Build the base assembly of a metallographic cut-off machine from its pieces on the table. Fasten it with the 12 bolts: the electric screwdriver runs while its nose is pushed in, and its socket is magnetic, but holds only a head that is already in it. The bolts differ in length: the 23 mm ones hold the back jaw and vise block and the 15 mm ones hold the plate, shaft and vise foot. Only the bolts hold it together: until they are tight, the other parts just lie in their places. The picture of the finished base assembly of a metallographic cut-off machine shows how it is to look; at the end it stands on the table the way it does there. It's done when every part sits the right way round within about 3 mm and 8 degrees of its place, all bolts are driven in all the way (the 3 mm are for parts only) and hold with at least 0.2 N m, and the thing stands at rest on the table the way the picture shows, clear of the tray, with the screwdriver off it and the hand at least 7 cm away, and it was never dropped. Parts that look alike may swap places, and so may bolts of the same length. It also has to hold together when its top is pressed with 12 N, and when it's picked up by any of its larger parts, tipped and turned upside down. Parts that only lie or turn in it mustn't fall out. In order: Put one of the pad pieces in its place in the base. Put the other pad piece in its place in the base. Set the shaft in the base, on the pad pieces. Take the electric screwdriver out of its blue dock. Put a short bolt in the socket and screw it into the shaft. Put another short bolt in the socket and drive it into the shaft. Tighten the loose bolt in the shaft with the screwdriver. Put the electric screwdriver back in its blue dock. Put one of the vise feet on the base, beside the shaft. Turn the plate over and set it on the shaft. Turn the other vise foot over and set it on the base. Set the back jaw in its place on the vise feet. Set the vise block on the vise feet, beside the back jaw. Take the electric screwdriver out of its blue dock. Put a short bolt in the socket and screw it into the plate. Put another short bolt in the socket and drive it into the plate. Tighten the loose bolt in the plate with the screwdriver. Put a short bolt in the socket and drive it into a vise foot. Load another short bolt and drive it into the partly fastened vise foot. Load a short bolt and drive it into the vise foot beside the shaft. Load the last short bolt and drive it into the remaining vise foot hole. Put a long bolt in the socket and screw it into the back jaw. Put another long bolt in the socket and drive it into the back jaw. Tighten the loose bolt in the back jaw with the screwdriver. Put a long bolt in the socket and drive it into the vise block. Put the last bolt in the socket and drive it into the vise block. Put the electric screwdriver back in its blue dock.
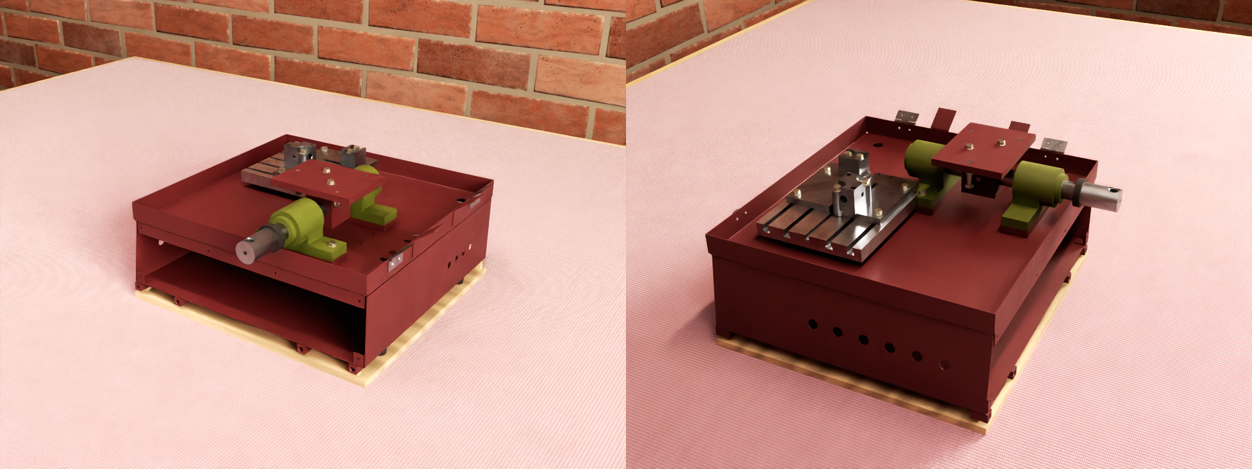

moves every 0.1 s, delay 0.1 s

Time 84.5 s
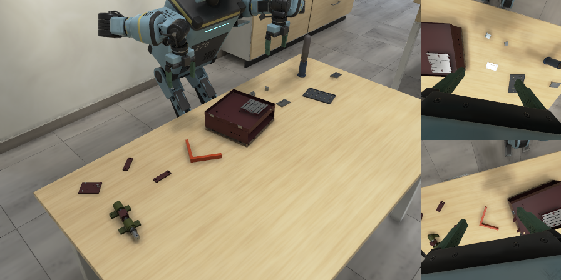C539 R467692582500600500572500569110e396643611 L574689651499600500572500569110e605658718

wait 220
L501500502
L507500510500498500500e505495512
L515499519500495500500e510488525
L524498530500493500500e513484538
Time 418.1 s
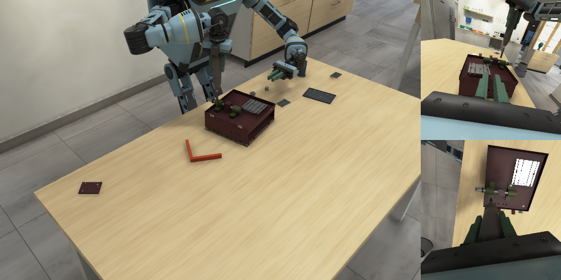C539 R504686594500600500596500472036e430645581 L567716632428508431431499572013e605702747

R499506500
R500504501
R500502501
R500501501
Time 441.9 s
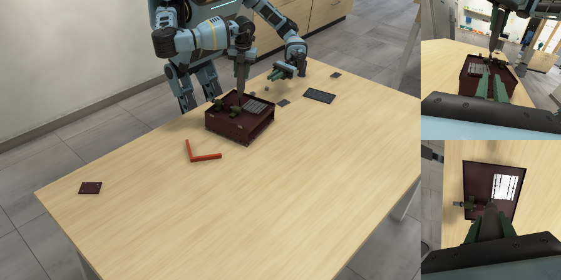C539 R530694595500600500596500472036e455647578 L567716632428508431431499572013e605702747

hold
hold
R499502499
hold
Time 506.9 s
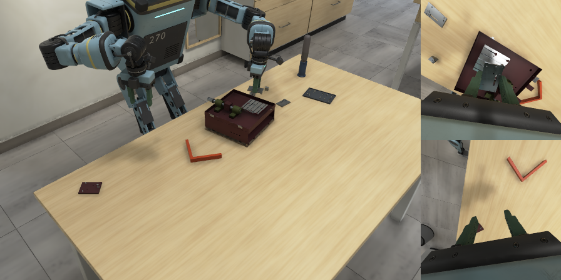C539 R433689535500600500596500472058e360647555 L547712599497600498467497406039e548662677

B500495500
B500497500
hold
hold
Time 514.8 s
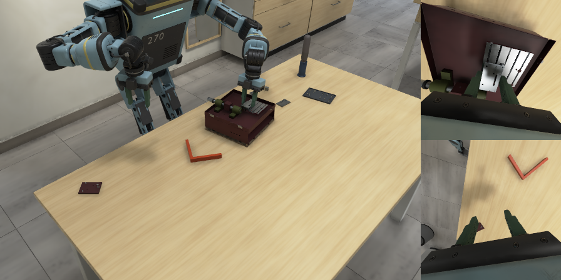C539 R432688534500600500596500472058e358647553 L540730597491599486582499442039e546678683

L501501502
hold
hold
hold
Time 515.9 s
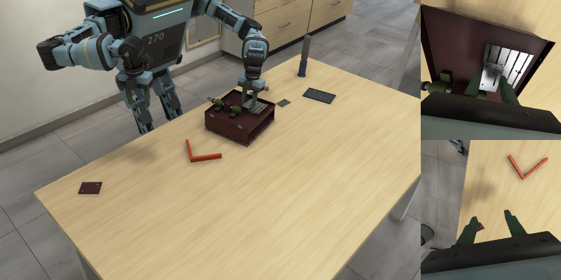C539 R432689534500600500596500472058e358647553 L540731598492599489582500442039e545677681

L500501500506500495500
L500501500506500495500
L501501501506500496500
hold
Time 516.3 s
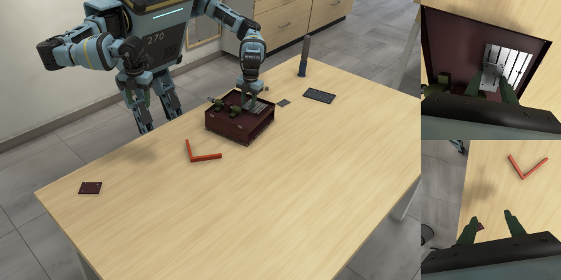C539 R432688534500600500596500472058e358647553 L540732598499600497582499442039e543676677

L500501500
L500502501
hold
L501502501
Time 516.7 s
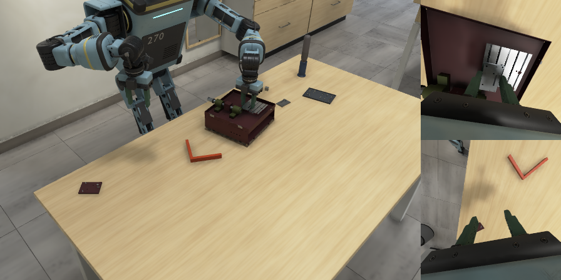C539 R432688534500600500596500472058e358647553 L540732598501600500582499442039e542675675

hold
hold
hold
hold
hold
hold
hold
hold
hold
hold
hold
hold
hold
hold
L501501501
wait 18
L501501501500500500515
L501501501500500500505
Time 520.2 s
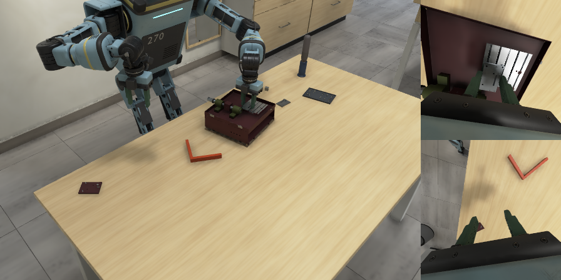C539 R432688534500600500596500472058e358647553 L540732598501600500582499442039e542675675

hold
hold
L499499500
L499494500
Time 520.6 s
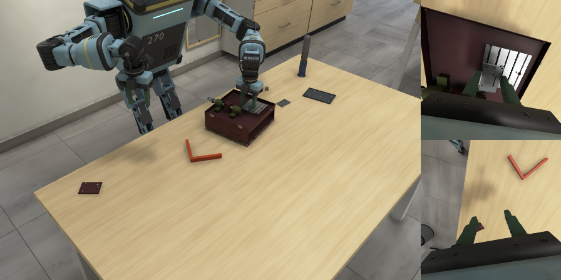C539 R432688534500600500596500472058e358647553 L540732598501600500582499442044e542675675

L500486499500500500505
L500480500
L499478501500500500509
L499481501
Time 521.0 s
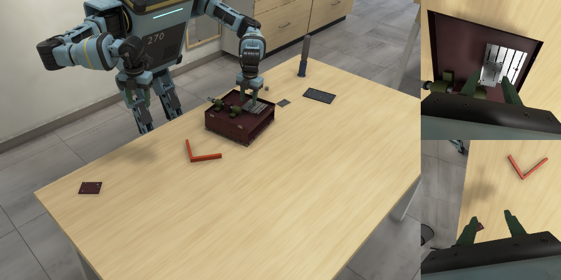C539 R432688534500600500596500472058e358647553 L540726598501600500582499442054e543673675

L499487500
L500493499
hold
L500500500
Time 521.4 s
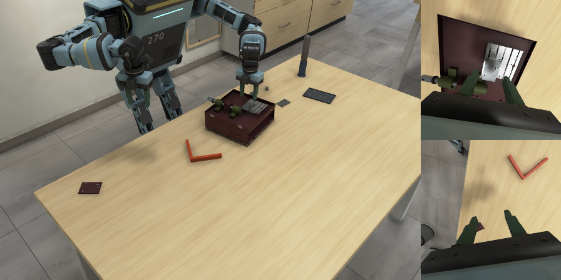C539 R432688534500600500596500472058e358647553 L540721598501600500582499442053e544671675

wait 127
R500500500500500500505
R496505497500503500500 L501492501
R490513492500508500500 L502482504
R482522485500513500500 L507476515500503500500
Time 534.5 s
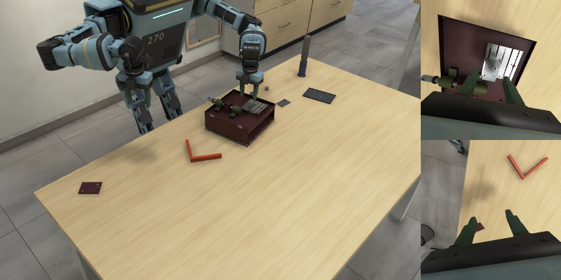C539 R431689534500600500596500471063e358647553 L540720598501600500582499442053e544670675

R475528481500518500504 L513475529501506500500
R471532478500521500500 L518477540501508500500
R471533476500522500503 L520482546500509500500
R470534475500522500500 L521486548500510501500
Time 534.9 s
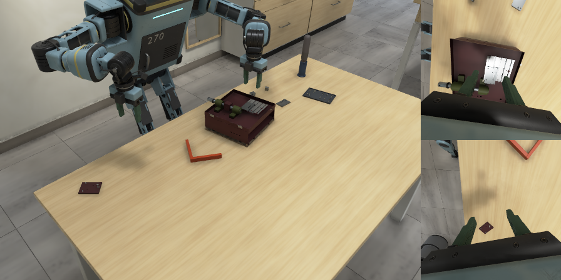C539 R421701526500600501585501448067e351650556 L545709609501600500577499436053e551666685

R468534475499522500504 L522487548501510501500
R468534476499522500500 L523487546501510500500
R469533477500522500504 L523485545500510500500
R470533477500522500500 L523484545500509501500
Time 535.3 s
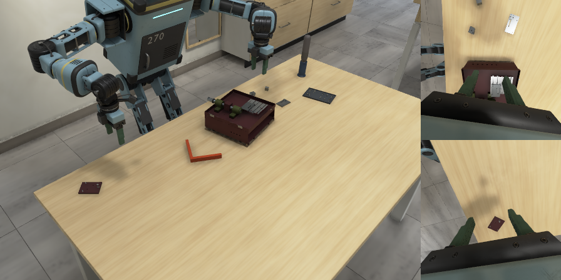C539 R408716515500600501563501423074e345652559 L554703630501600500567499425053e558664706

R470534478499522500504 L523484546501509501500
R471534478499522500500 L522484545501509500500
R471532477500522500503 L520483545501509500500
R472531477500521500500 L519484544501509500500
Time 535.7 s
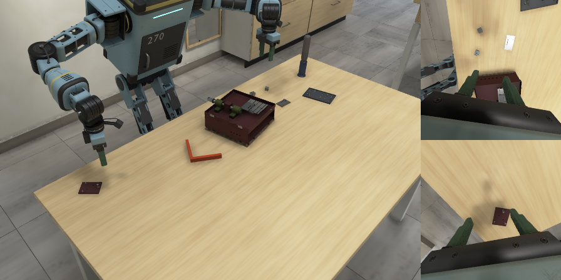C539 R395730505500600501534501406082e345655560 L564696649501600499555499417053e560660725

R473531479499520500500e510506495 L519485540500509501500
R479525483499516500500 L515488532500508501500
R485517486499511500500 L512492523500505500500
R491511492500506500500 L507497513
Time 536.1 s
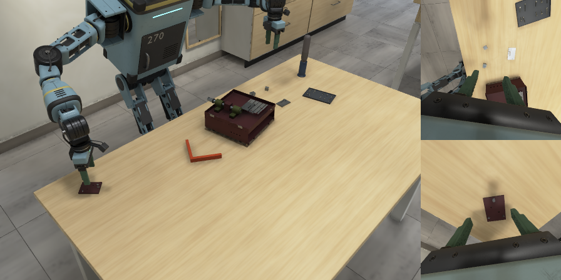C539 R384743496501600501505501400085e349658558 L572689666500600499544499410053e558655740

R497504497500502500504 L503498505501501500500
hold
L500500499500500500500
R500499500499500500497
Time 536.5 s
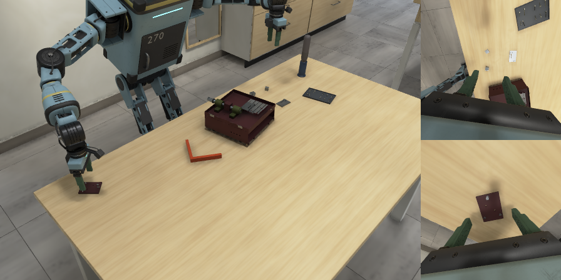C539 R381746494501600501500501400089e350659557 L573688670500600500542500409053e557655742

hold
hold
hold
hold
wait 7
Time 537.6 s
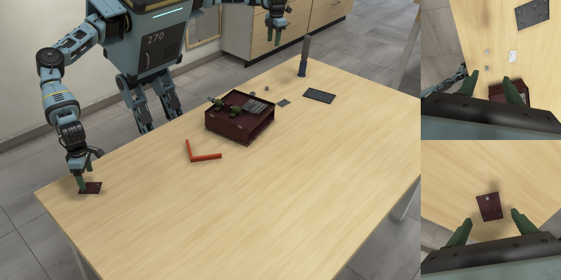C539 R382746494501600500500500400086e350659557 L573688670500600500542500409053e557655742

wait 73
R500503500501500500485
R502508499
R504512499500500500490
R503512499
R501509499
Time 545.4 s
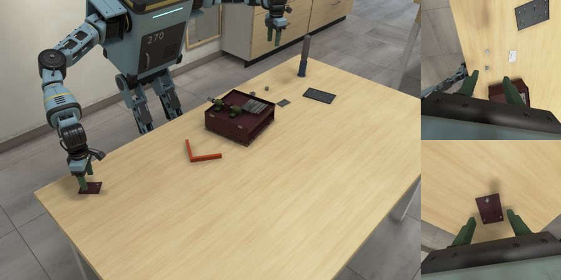C539 R382749494501600501500501400069e352661557 L573688670500600500542500409053e557655742

hold
R500501500
hold
hold
hold
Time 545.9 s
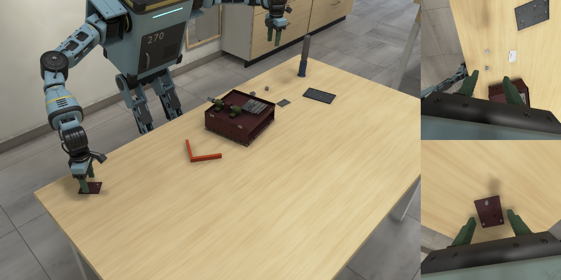C539 R383751494501600500500500400069e353662556 L573688670500600500542500409053e557655742

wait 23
R500505501
R501510502
R501512502
R501509501
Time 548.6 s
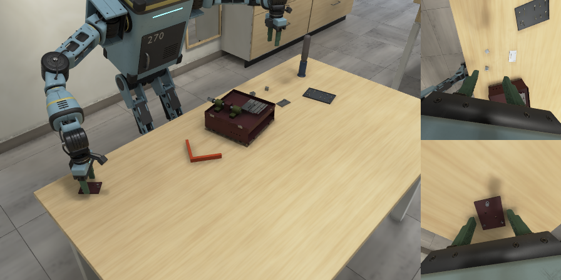C539 R383754494501600500500500400069e354663556 L573688670500600500542500409053e557655742

R501507501
R501505500
R500503500
R500502500
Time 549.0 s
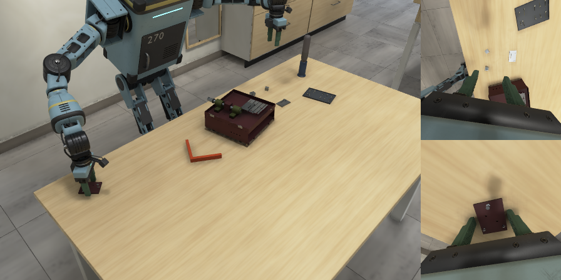C539 R383757494501600500500500400069e355664556 L573688670500600500542500409053e557655742

hold
hold
R500500500500500500460
R500500500500500500460
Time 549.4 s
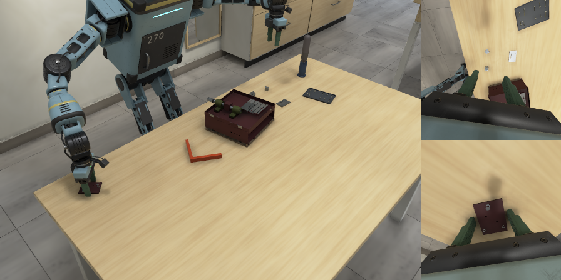C539 R383757495501600500500500400069e355665556 L573688670500600500542500409053e557655742

R500500500500500500460
R500500500500500500490
R500500500500500500490
R500500500500500500490
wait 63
R500499500 L499500500500501500503
R500490500 L493502496497506502500
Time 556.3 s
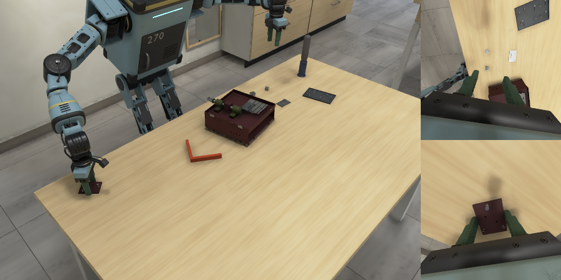C539 R383757495501600500500500400057e355665556 L573688670500600500542500409053e557655742

R501479502501499500500 L486504490494514505504
R507467509502495498500 L479506485490522508500
R516463517504491495500 L473507480486529509504
R525467526506486492500 L470507479483532509500
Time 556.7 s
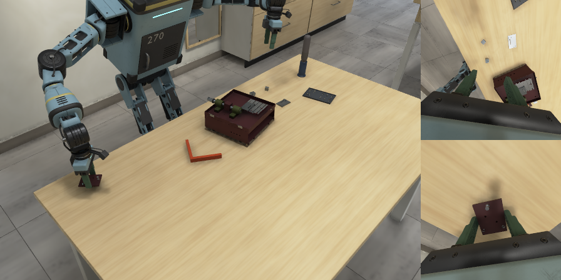C539 R385747497503600502505502400057e351661557 L566690665490599490518492402065e557656743

R533476534508481490500 L469507478480533508505
R537483538508478487500 L468507477478533506500e498508507
R538487538508478486500e495496502 L466507477477532504505
R538489539507478485500 L467507477474530502500
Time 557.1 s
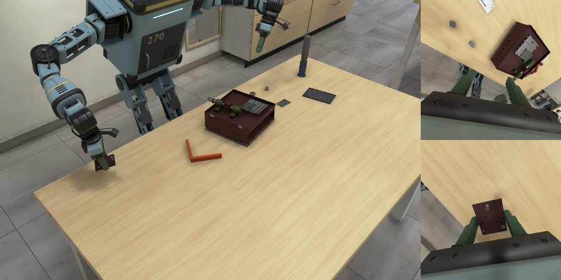C539 R399737512516598515534509406057e345657560 L552694655470591470473462411075e556660745

R541487539506478483500 L468505476472528500504
R540489541505478483500 L468507477471526498500
R540488540504479482500 L468507477470525497505
R538487540504480481500 L469506478469525497500
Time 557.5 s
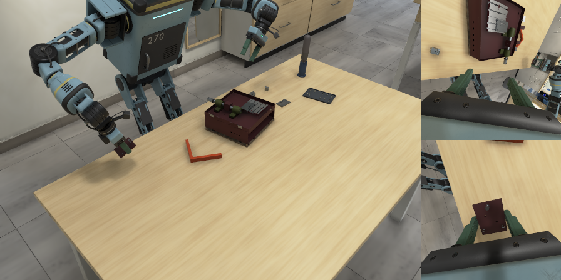C539 R416732528531590530564504423057e344656560 L538696644455575451442434452084e554666747

R537486540503481480500 L469505479468524496504
R537486541502481479500 L468504479467523495500
R537487542501482479500 L468505480467521495505
R538486542500483479500e506503497 L469506480466518494500
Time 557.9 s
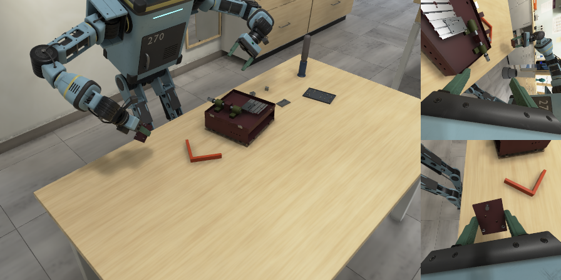C539 R431727546545578544581485444057e345658560 L524698635439551440431429509093e552676746

R538485542499484478500 L470507480464515492504
R538484542499485477500 L471506480463512491500
R539485542499486476500 L470506480463510491504
R540485540498487476500 L472504481464507491500
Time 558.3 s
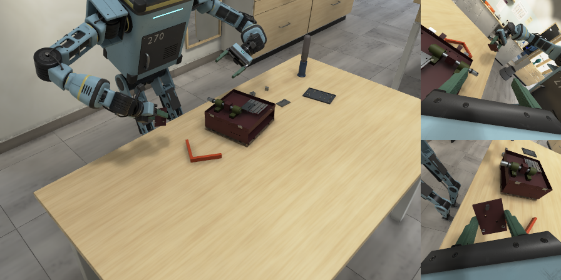C539 R448720564556562555583457464057e348660559 L511701626430525433430456556101e545692741

R539486541497488476500e517514494 L475504482466504491500
R537485540496489475500 L481503486473502493500
R536485539496490475500 L486501491481501495500
R535486539496491474500 L492500495490500497500
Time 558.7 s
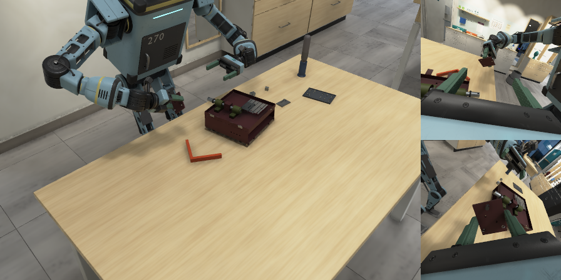C539 R464714581565543563566427481057e355666556 L502702619428502431431493572101e534709734

R534487540496493474500 L497500498496500499505
R535486538495494474500 L500500500
R536485537495495474500 L500501501500500500497
R535485535495497475500e527542514
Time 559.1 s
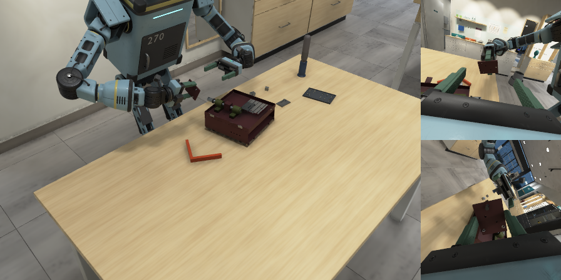C539 R480708598570521568535406493057e364679557 L500702619428499431431499572105e530712733

R532486533495498476500
R524489526496499481500
R516494518498500487500
R508497509499500493500
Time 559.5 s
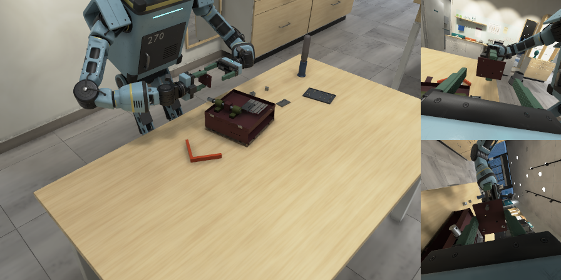C539 R492703611572503570504400500057e375695563 L500702619428499431431499572103e530711733

hold
hold
hold
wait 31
L497500497500500500488
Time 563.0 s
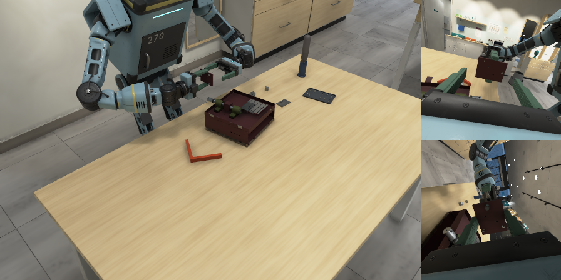C539 R493703612572501570500400500057e377698565 L500702619428499431431499572103e530711733

L489501490
L484501486500500500489
L485500486
L489499489
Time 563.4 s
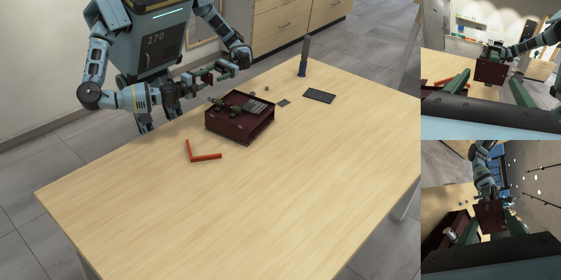C539 R493703612572501570500400500057e377698565 L496703614428499431431499572088e529713730

R500499501 L493499493
L496499496
L497499498
hold
